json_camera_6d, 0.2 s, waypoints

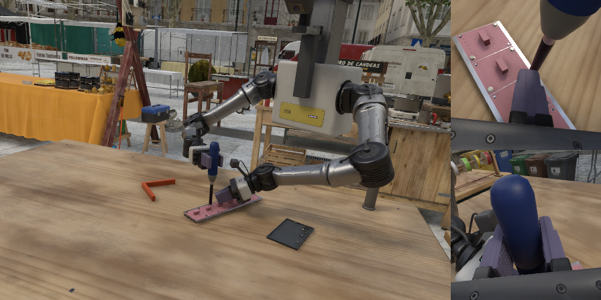R -36 37 1036, 49 27 -83, -87 8 -49, 31. L -18 161 1073, -91 41 5, -8 -28 96, 0. Base. Camera 501, 9 -96 -28
{"right": {"position": [-0.036, 0.037, 1.036], "rotation": [0.070, -0.959, -0.275, -0.868, 0.076, -0.490], "gripper": 0.031}, "left": {"position": [-0.018, 0.161, 1.073], "rotation": [-0.404, -0.868, -0.289, -0.076, -0.283, 0.956], "gripper": 0.000}, "base": [0.000, 0.000, 0.000]}

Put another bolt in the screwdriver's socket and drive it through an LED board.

{"right": {"position": [-0.035, 0.039, 1.040], "rotation": [0.082, -0.958, -0.273, -0.867, 0.067, -0.494], "gripper": 0.000}, "left": {"position": [-0.016, 0.164, 1.075], "rotation": [-0.407, -0.866, -0.289, -0.079, -0.282, 0.956], "gripper": 0.000}, "base": [0.000, 0.000, -0.001]}
